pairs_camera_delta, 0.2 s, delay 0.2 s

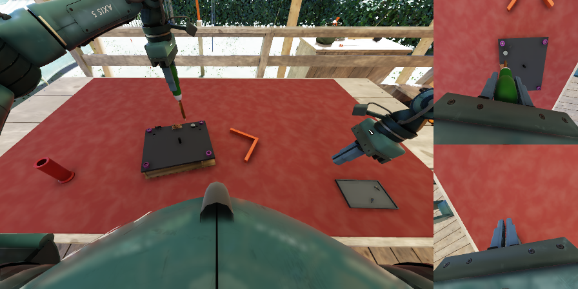R 367 44 436, -35 60 72, 30 -66 69, 5. L -138 -198 470, 8 65 76, -4 76 -65, 34. Base. Head 0 50. Camera 478, 0 -64 -77

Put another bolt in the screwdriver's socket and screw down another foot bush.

R: position x=+95 y=+33 z=+3 rotation rx=-2.2 ry=+12.5 rz=-1.3 grip=-5 | L: position x=-17 y=+2 z=+28 rotation rx=+0.3 ry=-3.4 rz=+2.9 grip=-34 | base forward=+0 left=+0 turn_left=+0.0
